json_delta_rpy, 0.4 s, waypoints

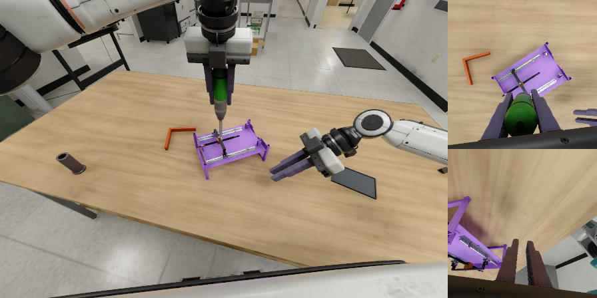R 389 -192 114, 0 67 -74, -99 8 7, 16. L 539 -32 297, 20 -2 -98, -15 -99 -1, 36. Base. Head -5 50. Camera 147 -7 540, 64 -6 -76, -9 -100 0

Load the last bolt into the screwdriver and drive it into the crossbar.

{"right": {"position": {"x": -4.2, "y": -69.2, "z": 16.3}, "rotation": {"roll": -21.8, "pitch": -3.1, "yaw": 10.9}}, "left": {"position": {"x": 21.3, "y": 4.1, "z": -20.4}, "rotation": {"roll": -0.1, "pitch": -0.5, "yaw": 3.7}, "grip": 0.00}, "base": {"forward": 0.0, "left": -0.1, "turn_left": 0.0}}
